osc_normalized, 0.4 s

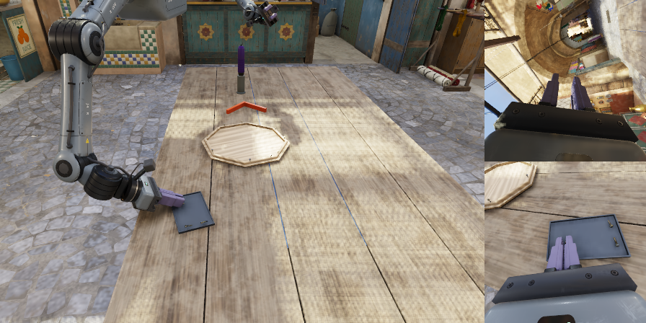R 252 -601 22, 68 47 -56, 57 -82 0, 6. L 426 166 411, 20 -96 21, 61 -5 -79, 27. Base. Camera 537 -1257 595, -13 83 -54, 99 16 1

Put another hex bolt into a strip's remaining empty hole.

[0.017, 0.015, 0.122, 0.037, 0.034, -0.056, 1.00, 0.000, 0.000, 0.000, 0.000, 0.000, 0.000, 0.44, 0.000, 0.000, 0.000]
